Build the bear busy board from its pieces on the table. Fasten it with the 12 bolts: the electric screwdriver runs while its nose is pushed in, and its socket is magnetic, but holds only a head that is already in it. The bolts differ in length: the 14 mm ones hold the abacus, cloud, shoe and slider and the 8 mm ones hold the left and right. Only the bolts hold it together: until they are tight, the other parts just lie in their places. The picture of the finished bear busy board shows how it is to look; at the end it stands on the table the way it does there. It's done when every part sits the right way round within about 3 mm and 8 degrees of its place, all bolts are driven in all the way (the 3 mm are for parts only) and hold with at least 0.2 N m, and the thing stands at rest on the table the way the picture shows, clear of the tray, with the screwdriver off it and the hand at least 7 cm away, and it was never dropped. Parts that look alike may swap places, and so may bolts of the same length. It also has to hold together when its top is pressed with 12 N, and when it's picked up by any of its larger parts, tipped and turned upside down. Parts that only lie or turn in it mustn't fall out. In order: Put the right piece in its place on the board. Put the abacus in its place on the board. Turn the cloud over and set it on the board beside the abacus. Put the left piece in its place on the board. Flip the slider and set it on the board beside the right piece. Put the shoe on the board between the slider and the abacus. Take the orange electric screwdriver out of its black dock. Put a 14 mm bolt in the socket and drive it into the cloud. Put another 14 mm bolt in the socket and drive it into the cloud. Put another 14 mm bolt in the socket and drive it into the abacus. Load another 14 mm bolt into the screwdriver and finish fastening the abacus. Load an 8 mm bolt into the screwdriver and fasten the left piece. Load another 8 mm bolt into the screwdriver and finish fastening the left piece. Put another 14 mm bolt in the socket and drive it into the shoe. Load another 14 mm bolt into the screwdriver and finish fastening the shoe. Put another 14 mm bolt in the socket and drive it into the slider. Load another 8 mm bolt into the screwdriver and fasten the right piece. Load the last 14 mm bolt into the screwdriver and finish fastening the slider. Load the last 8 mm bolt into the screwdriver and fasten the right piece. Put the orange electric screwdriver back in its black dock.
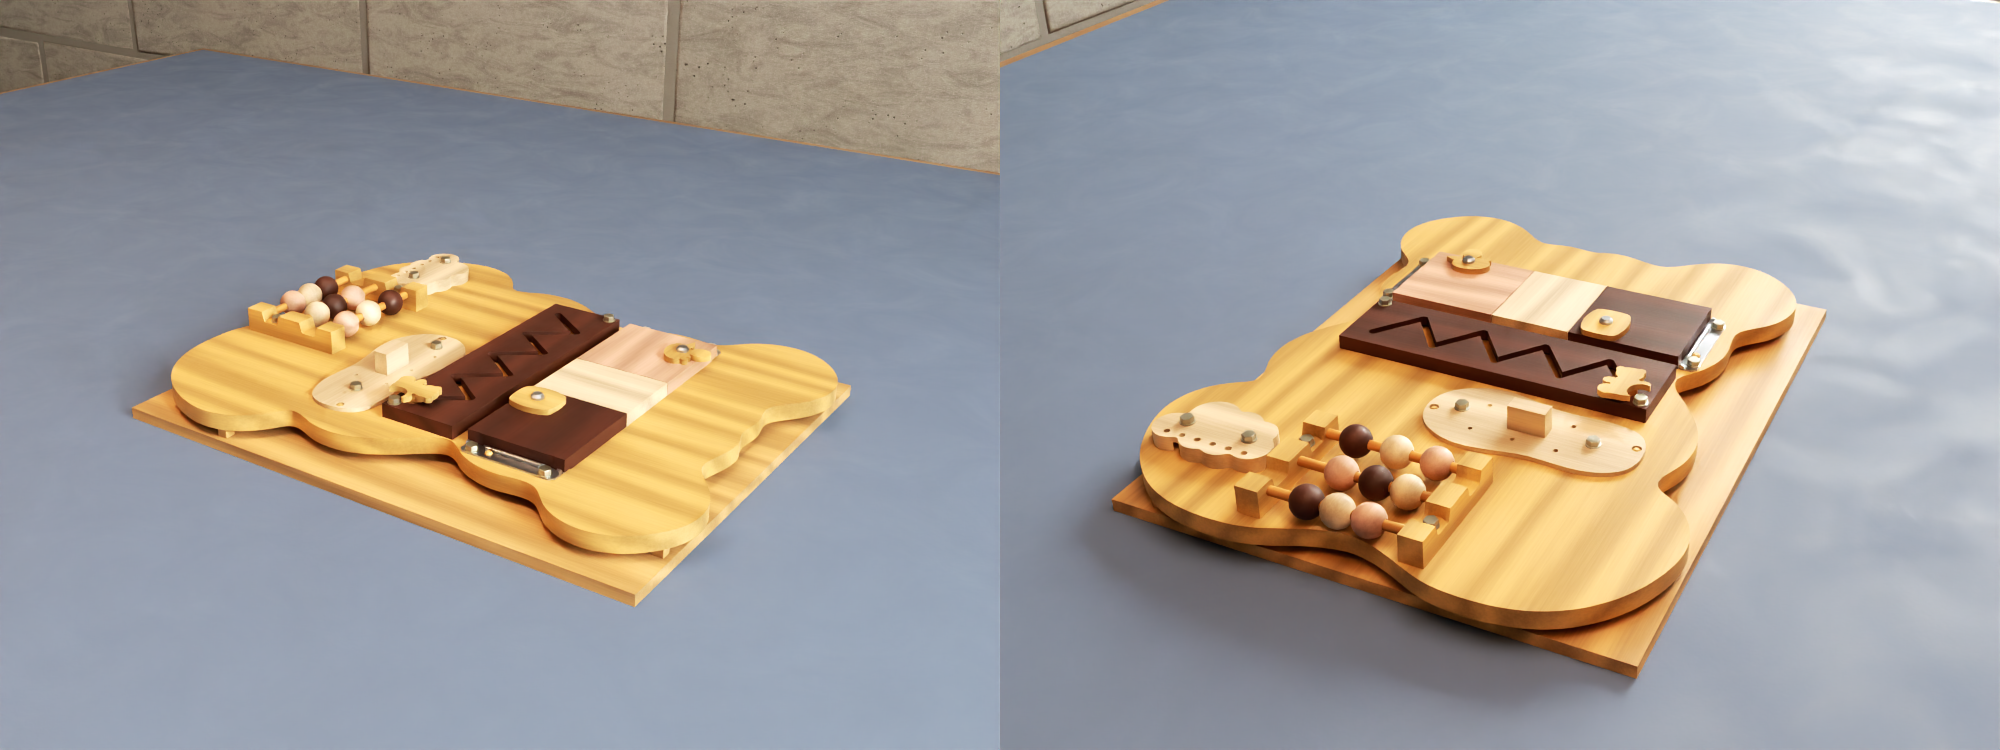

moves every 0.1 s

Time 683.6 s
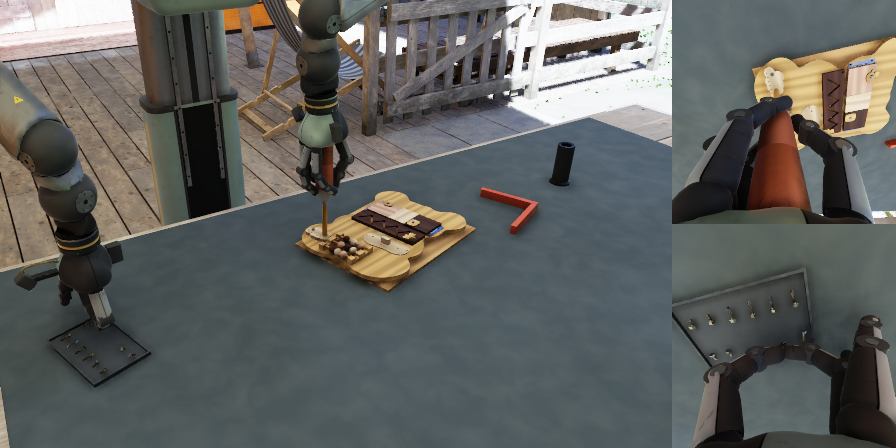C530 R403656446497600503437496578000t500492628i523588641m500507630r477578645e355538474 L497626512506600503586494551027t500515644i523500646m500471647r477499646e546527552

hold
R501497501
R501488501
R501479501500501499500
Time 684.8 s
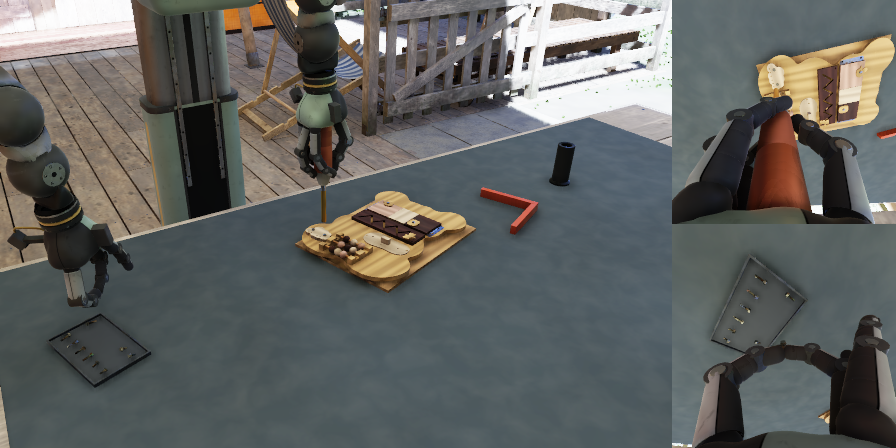C530 R407642445513598512509487599000t500492628i523588641m500507630r477578645e347534476 L496614511506600502586494551027t500515644i523500646m500471647r477499646e545514549

R505497500509534497500 L489472491497500504500
R505496499510535497500 L483480480495500508500e499489499
R505495498512535498500 L478489471494500511500
R506496499513535499500 L472496467493500512500
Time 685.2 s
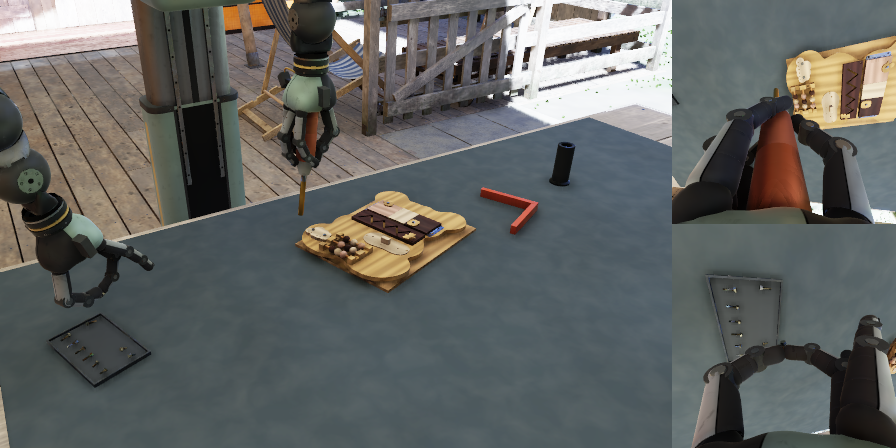C530 R409641444524595518556471578000t500492628i523588641m500507630r477578645e345535477 L487608501494600495585508551027t500515644i523500646m500471647r477499646e544507549

R506497500514534499500 L469500468492500512500e497521496
R505494499515534500500 L468498467492500513500
R504495499515533501500 L468497468492500513500
R506495499516532501500 L466495466491500513500
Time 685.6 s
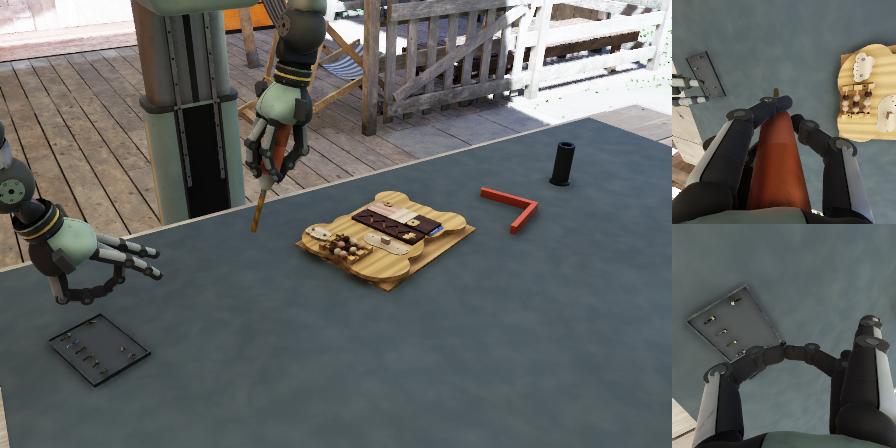C530 R412639443535591524585459532000t500492628i523588641m500507630r477578645e345539478 L472607485475595484582530549027t500515644i523500646m500471647r477499646e542515547

R506497500517531501500 L466497467492500513500e489516492
R506496500518532502500 L466499467492500513500
R505496500520532502500 L466499466491500513500
R505496501520530502500 L469499466491500513500
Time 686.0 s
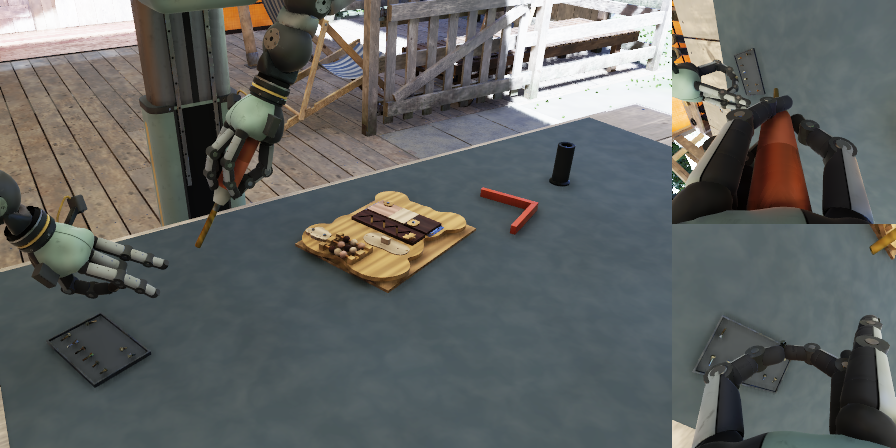C530 R414638443546584530588459477000t500492628i523588641m500507630r477578645e347542479 L457607470457586474574550545027t500515644i523500646m500471647r477499646e537523543

R506495499521529503500 L471498467492500512500e484518491
R505496499522529504500 L472499469492500511500
R506496499523528505500 L476503476494500508500
R505497500523527505500 L481508482496500505500
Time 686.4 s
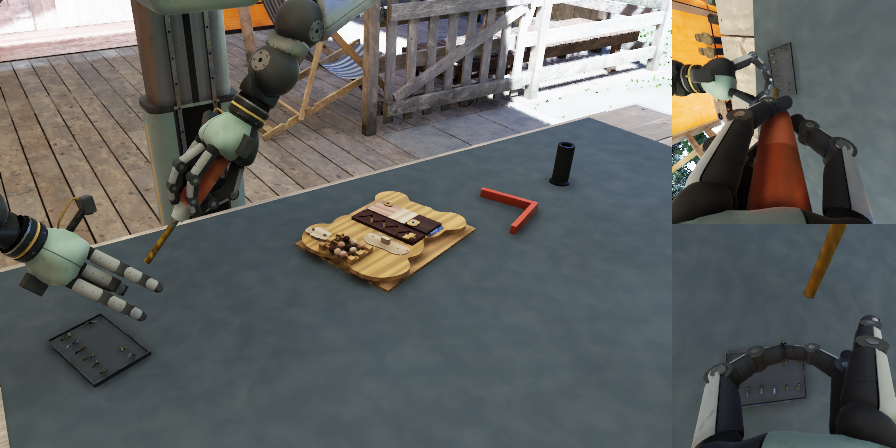C530 R417636442555576535570481431000t500492628i523588641m500507630r477578645e351546478 L445608457445577467566564539027t500515644i523500646m500471647r477499646e530531540

R506497501521523504500e514502495 L485511488498500503500
R505497501517519504500 L488511492e482507491
R503497500510511503500 L492506497
R501498502
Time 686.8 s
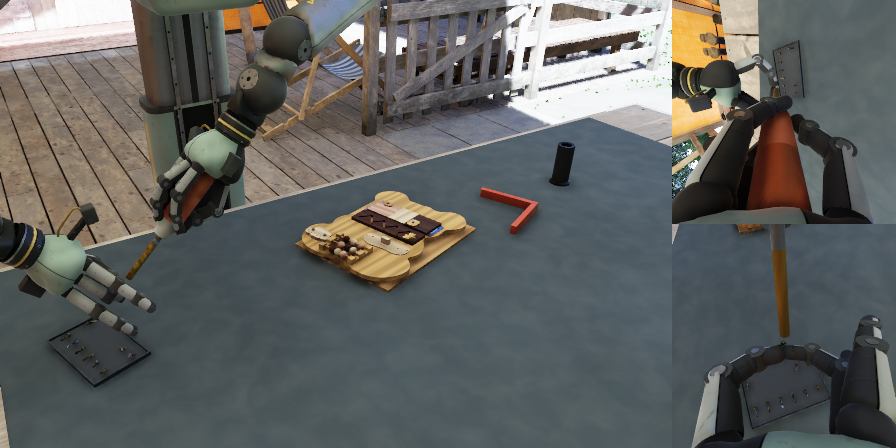C530 R419636441560571537552500415000t500492628i523588641m500507630r477578645e355547477 L440612453444576466565566539027t500515644i523500646m500471647r477499646e523534537

hold
R500498503
hold
hold
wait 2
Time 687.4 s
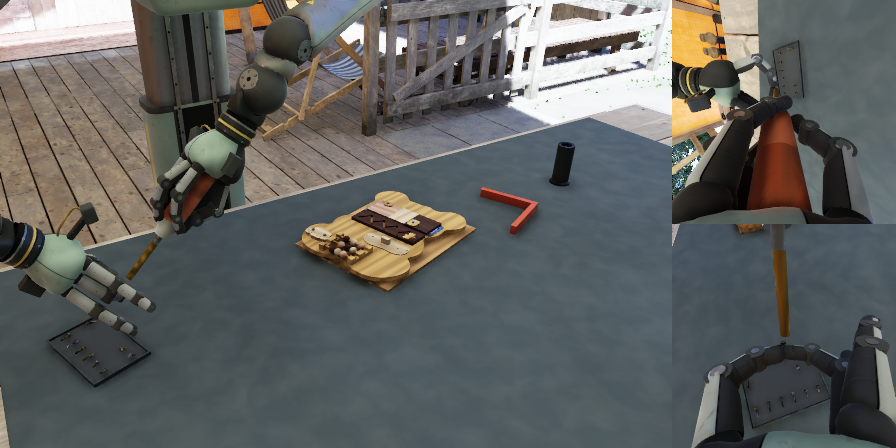C530 R419635441560571537552500415000t500492628i523588641m500507630r477578645e355547477 L440612453444575466565566539027t500515644i523500646m500471647r477499646e523534537

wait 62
L499499502
L498500503
L497501503
L498501502
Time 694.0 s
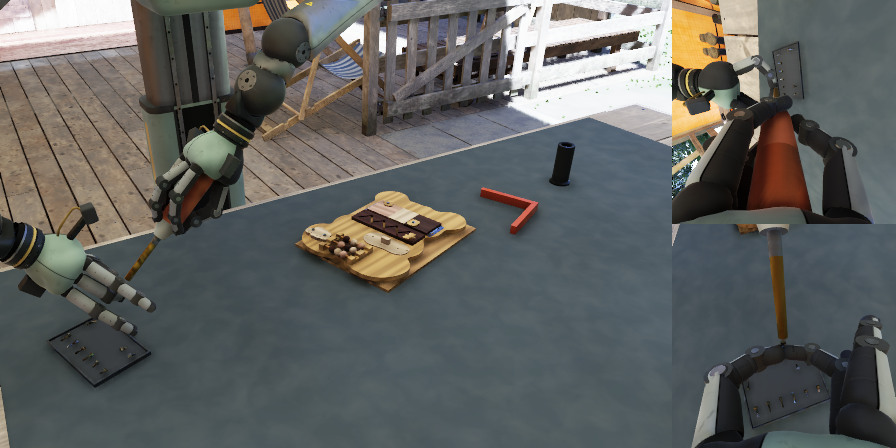C530 R419635441560571537552500415000t500492628i523588641m500507630r477578645e355547477 L439613454444575466565566539027t500515644i523500646m500471647r477499646e523535537

L499501501
L500500501
L499500501
L498500501
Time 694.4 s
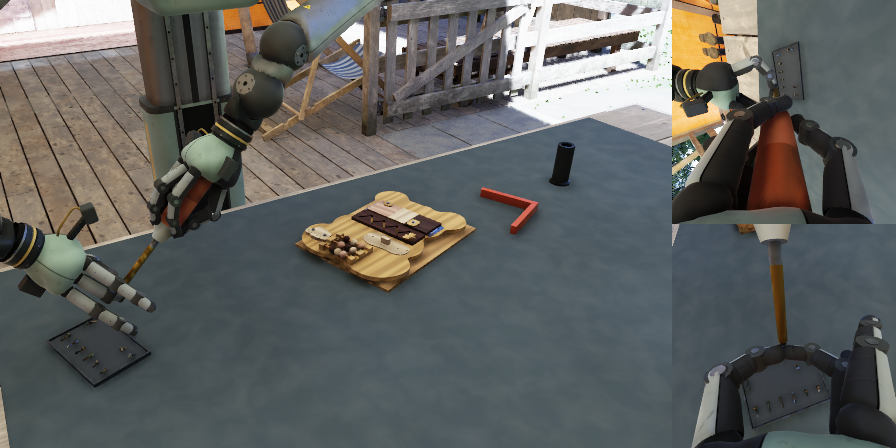C530 R419635441560571537552500415000t500492628i523588641m500507630r477578645e355547477 L439614453444575466565566539027t500515644i523500646m500471647r477499646e522535537

L498501501
L497502501
L496502501
L496502501
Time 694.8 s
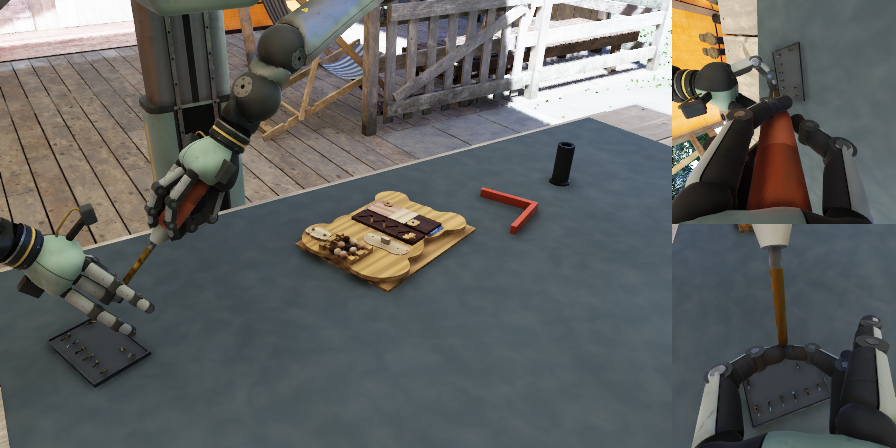C530 R418636441560571537552500415000t500492628i523588641m500507630r477578645e355547477 L438615453444575466565566539027t500515644i523500646m500471647r477499646e521536536

L497502501
L497502501
L497502501
L497501501
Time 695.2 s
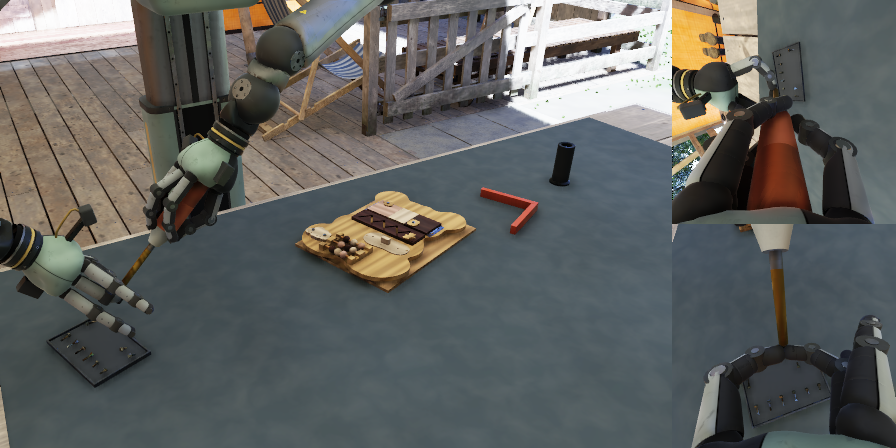C530 R418636441560571537552500415000t500492628i523588641m500507630r477578645e355547477 L437615453444575466565566539027t500515644i523500646m500471647r477499646e520536536

Rt500503497i500502499m500498499r500502499 L497501501
R504495503500500499500t500504498i500503498m500497499r500504498
Ri500504497r500506497
R504496503r500506497
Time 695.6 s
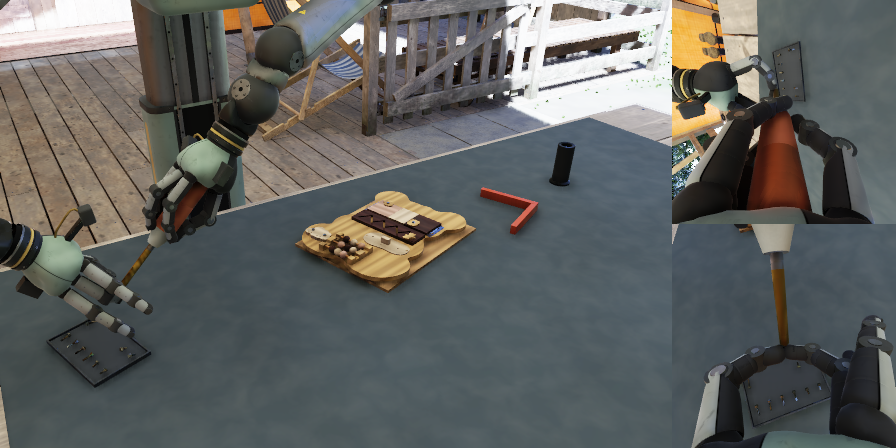C530 R418636441560571537552500415000t500492628i523590639m500507631r477581644e355547477 L437615452444575466565566539027t500515644i523500646m500471647r477499646e520536536

Ri500502498
Rr500503498
Ri500504497 L499499502
L500498502
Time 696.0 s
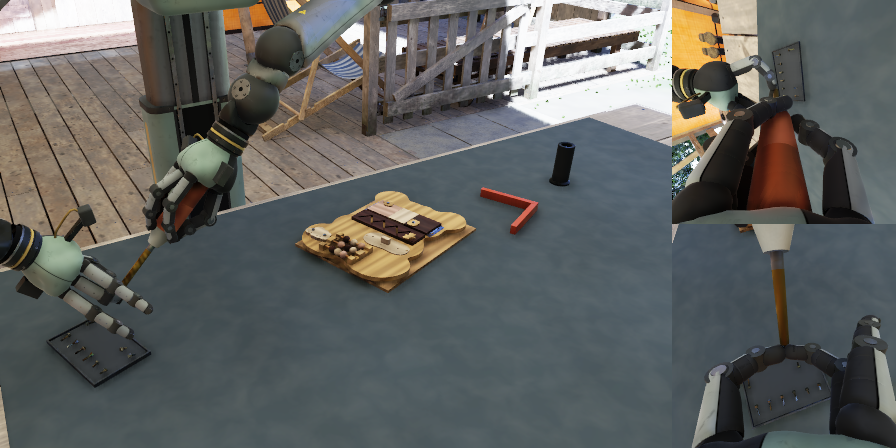C530 R418636441560571537552500415000t500493628i523588641m500507631r477585641e355547477 L437615453444575466565566539027t500515644i523500646m500471647r477499646e520536536

L501497502
Rm500496498r500501500 L501496503
hold
hold
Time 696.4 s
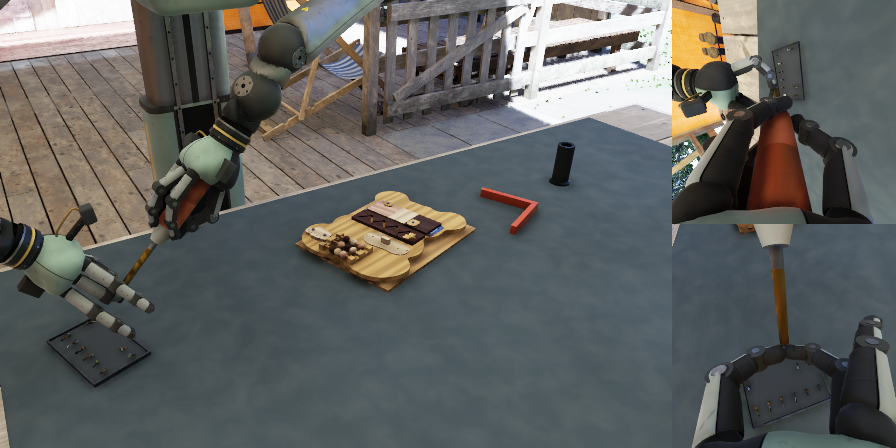C530 R418636441560571537552500415000t500493628i523589640m500507631r477586641e355547477 L438614453444576466565566539027t500515644i523500646m500471647r477499646e521536536

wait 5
Rr500499500
Ri500503498r500498501
Rt500503498m500497499r500499500
R501498502t500502498i500504497r500501499
R500499501r500502499
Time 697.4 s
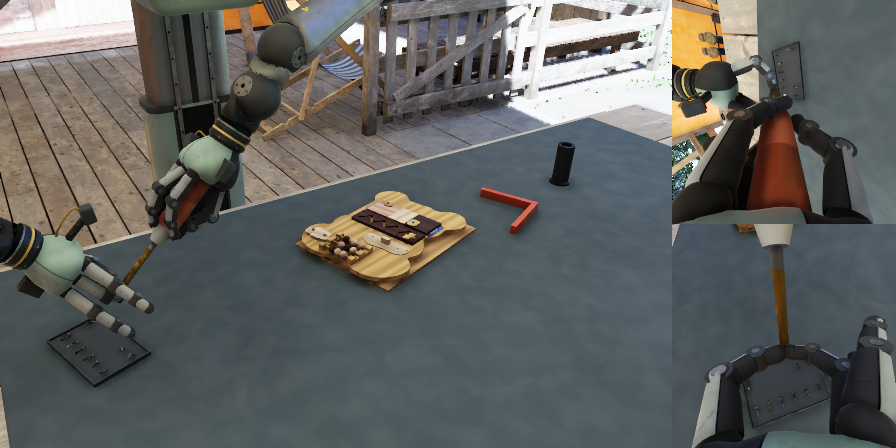C530 R418636441561571537552500415000t500493628i523591638m500507631r477585641e355547477 L438614453444576466565566539027t500515644i523500646m500471647r477499646e521536536

R498501500i500503497r500504498
R497502500t500502499i500504497m500498499r500504498e507498497
R496503501r500503498
R497501501i500505496r500503498
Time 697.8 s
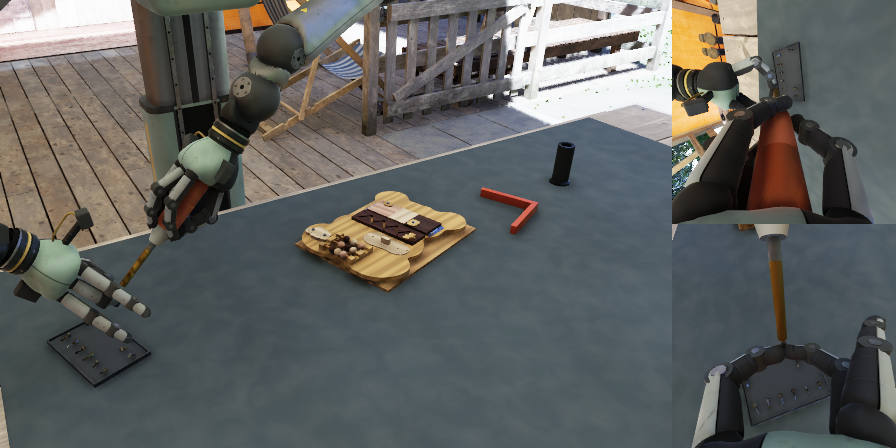C530 R417637440561570537552500415000t500492629i523592638m500507631r477589639e356546476 L438615453444575466565566539027t500515644i523500646m500471647r477499646e521536536

hold
R500499503i500504497r500502499
hold
Rr500501499
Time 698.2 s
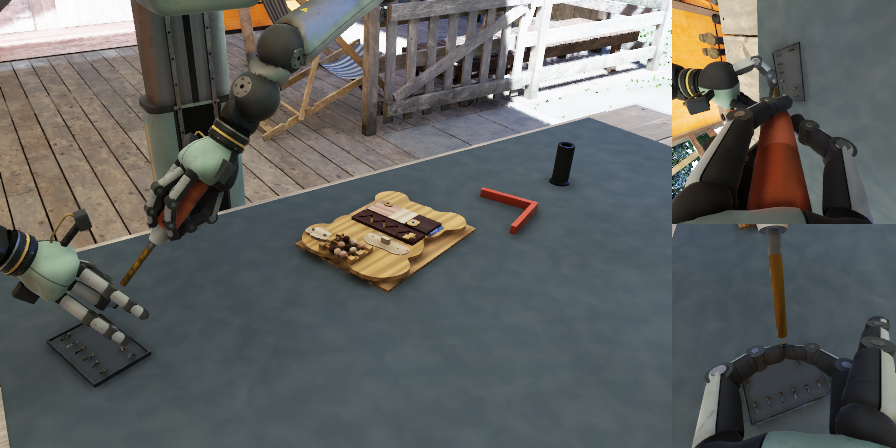C530 R416637440561570537552500415000t500493629i523594636m500507631r477592638e356547476 L438615453444575466565566539027t500515644i523500646m500471647r477499646e521536536

hold
hold
Ri500501499
Rr500501500
hold
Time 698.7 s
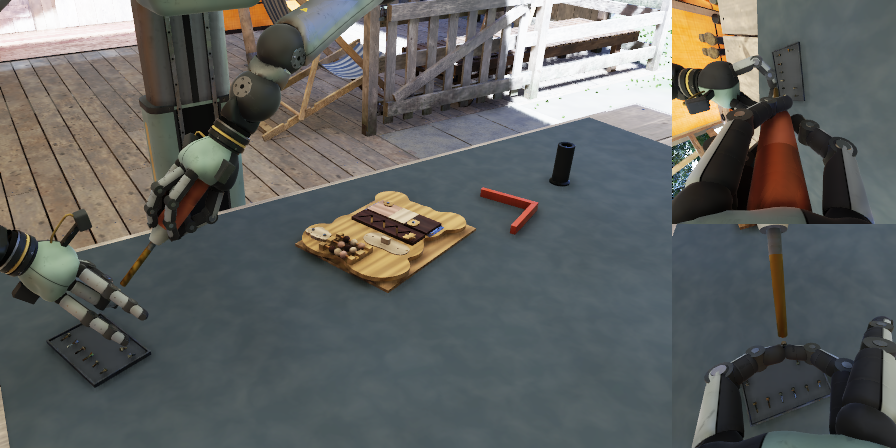C530 R416637440561570537552500415000t500493629i523595636m500507631r477593637e356547476 L438615453444575466565566539027t500515644i523500646m500471647r477499646e521536536

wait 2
Rr500500499
Rr500501499
Rr500500499
hold
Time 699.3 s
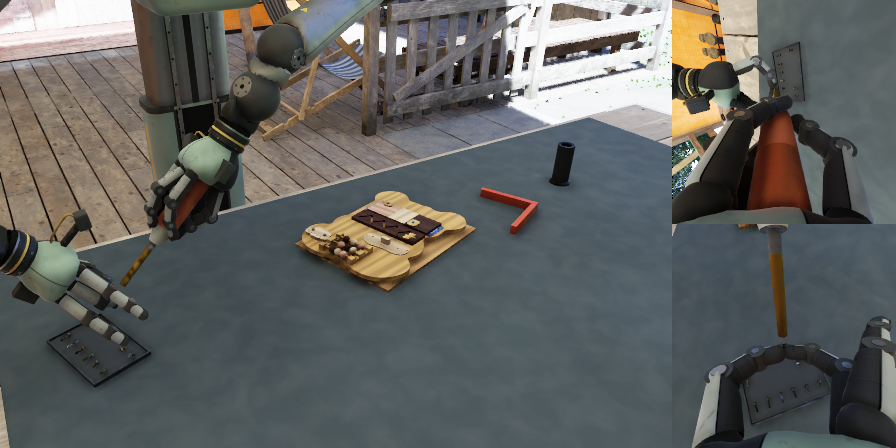C530 R416637440561570537552500415000t500493629i523594636m500507631r477593637e356547476 L438615453444575466565566539027t500515644i523500646m500471647r477499646e521536536

hold
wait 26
Rt500504497i500502498m500495497r500499501
Rt500506496i500499500m500492495r500498502
Ri500497502m500491495r500496503
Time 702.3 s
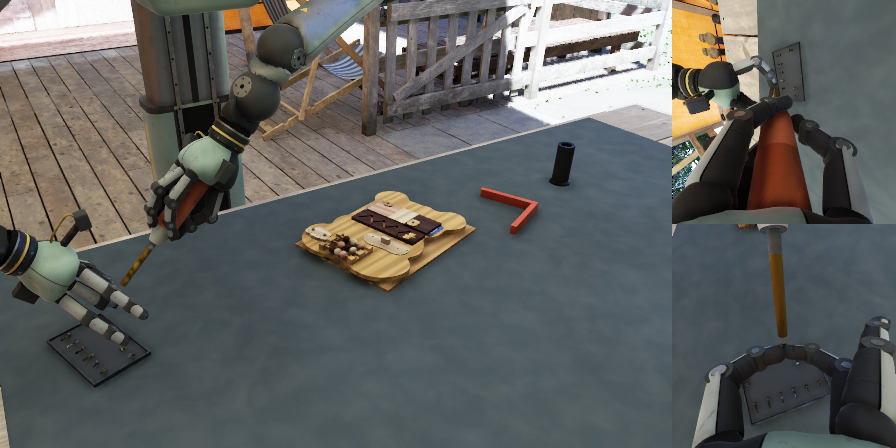C530 R416637440561570537552500415000t500493628i523593637m500507630r477592637e356547476 L438615453444575466565566539027t500515644i523500646m500471647r477499646e521536536

Ri500498502r500494504
Ri500499500r500493504
Rr500493504
Ri500499501m500492495r500493504
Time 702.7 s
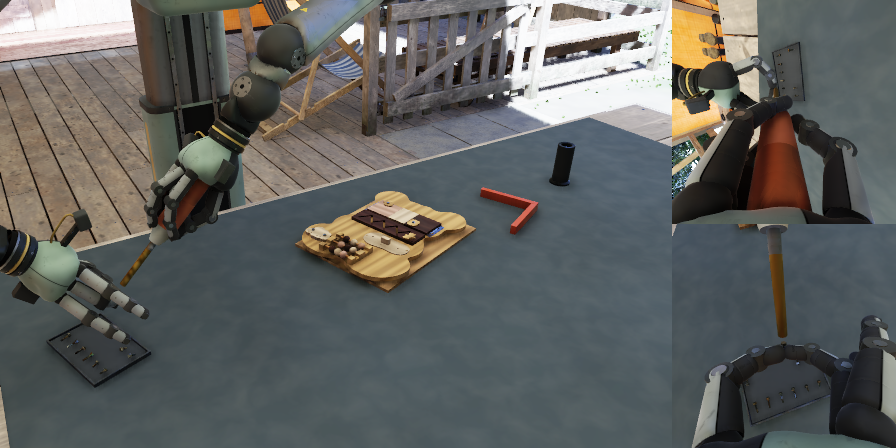C530 R416637440561570537552500415000t500493629i523589640m500507630r477585641e356547476 L438615453444575466565566539027t500515644i523500646m500471647r477499646e521536536

Ri500494503r500494503
Rr500495503
Ri500497502
Ri500496502r500498501
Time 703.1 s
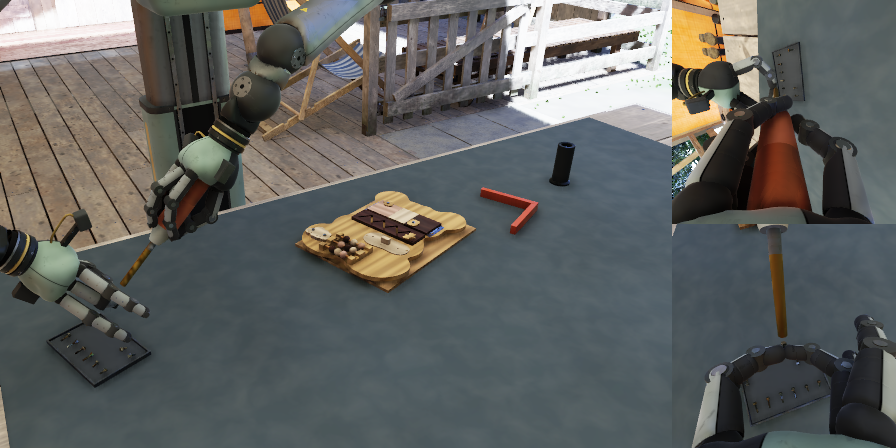C530 R416637440561570537552500415000t500493629i523584642m500507630r477579645e356547476 L438615453444575466565566539027t500515644i523500646m500471647r477499646e521536536

Ri500496502
Ri500498501
Ri500498501
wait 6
Rt500506495
hold
hold
hold
Rm500492496
hold
hold
hold
hold
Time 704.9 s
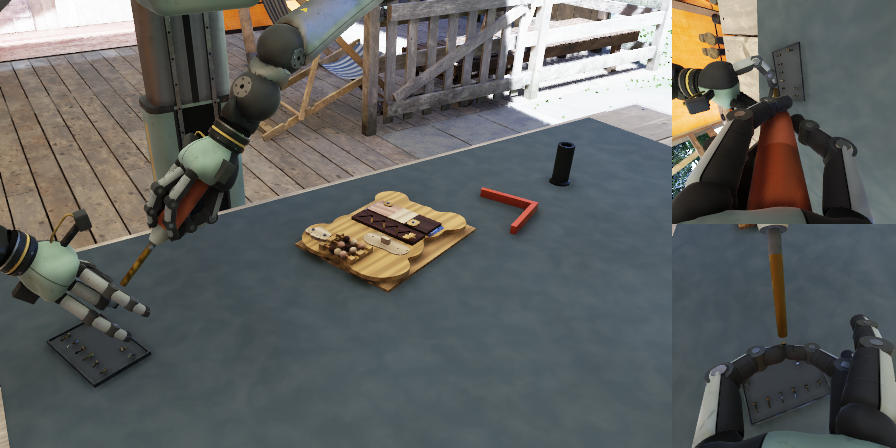C530 R416637440561570537552500415000t500493628i523580645m500506630r477578645e356547476 L438615453444575466565566539027t500515644i523500646m500471647r477499646e521536536

hold
Rt500504496m500495497r500501499
Rt500503497i500503498m500496498r500505497
Ri500506497r500508496
Ri500507496r500509496
Ri500506496r500507497
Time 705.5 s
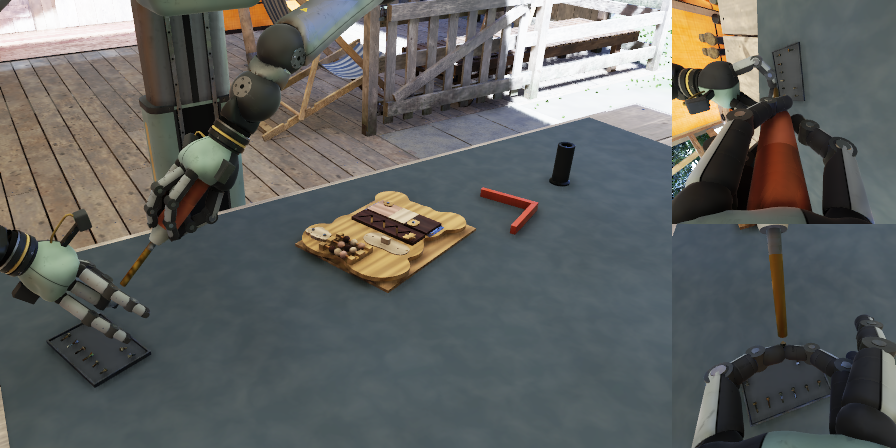C530 R416637440561570537552500415000t500493628i523585642m500506630r477585642e356547476 L438615453444575466565566539027t500515644i523500646m500471647r477499646e521536536

Ri500504497r500504498
Ri500503498
Rr500501499
hold
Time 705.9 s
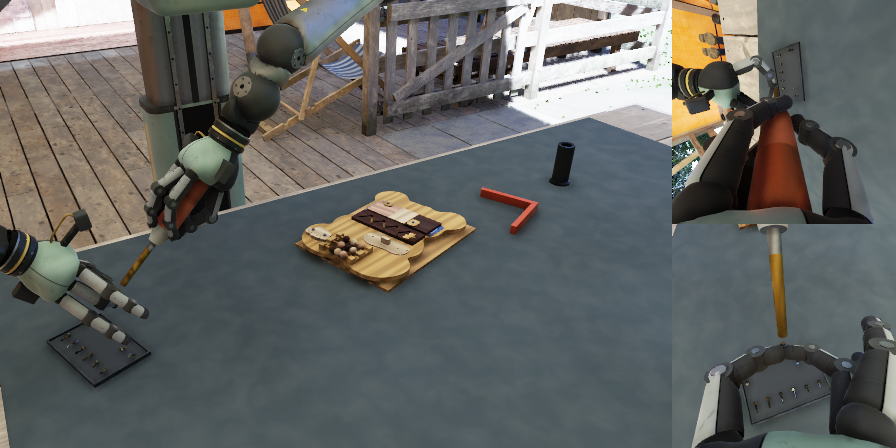C530 R416637440561570537552500415000t500493628i523589639m500506630r477589640e356547476 L438615453444575466565566539027t500515644i523500646m500471647r477499646e521536536

hold
hold
hold
hold
Rm500497499
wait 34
L499499501
L498500500
L498501501
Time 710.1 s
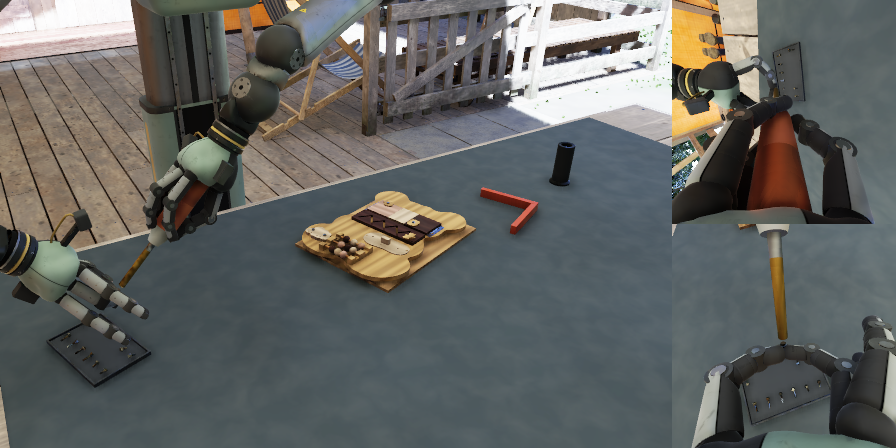C530 R416637440561570537552500415000t500493628i523589639m500506630r477589639e356547476 L437615452444575466565566539027t500515644i523500646m500471647r477499646e520536536

L499500501
L500500501
L500500501
L499500501
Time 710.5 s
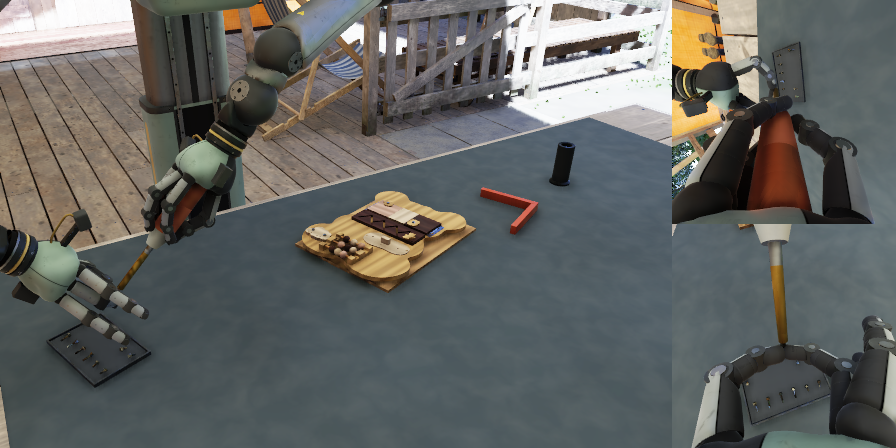C530 R416637440561570537552500415000t500493628i523589639m500506630r477589639e356547476 L437616452444575466565566539027t500515644i523500646m500471647r477499646e519537536

hold
L498500501
L497501501
L496501501
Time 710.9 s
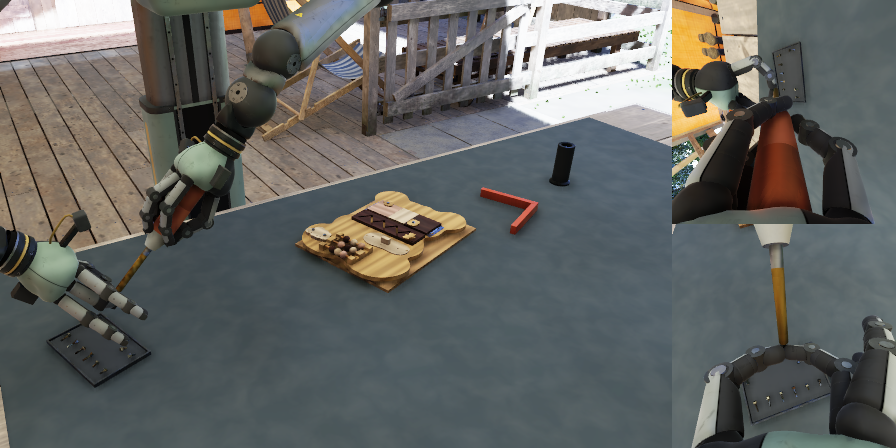C530 R416638440560571537552500415000t500493628i523589639m500506630r477589639e356547476 L436617452444575466565566539027t500515644i523500646m500471647r477499646e518537536

L496502501
L497502501i500499500
L497502501
R503496503 L498502500
